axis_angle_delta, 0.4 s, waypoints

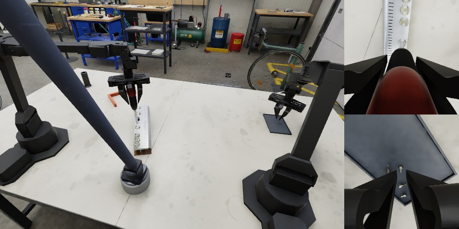R 501 -558 33, 3 -2 -100, 53 85 0, 11. L 224 90 190, -1 -3 -100, -40 91 -3, 35. Camera -310 -211 571, 77 20 -60, 26 -97 1

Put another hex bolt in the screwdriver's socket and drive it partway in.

right position: -0.3 0.1 -1.2; rotation: 0.06 0.11 -0.99 3.5; gripper: 1.1
left rotation: 0.92 0.40 0.06 0.1; gripper: 2.4
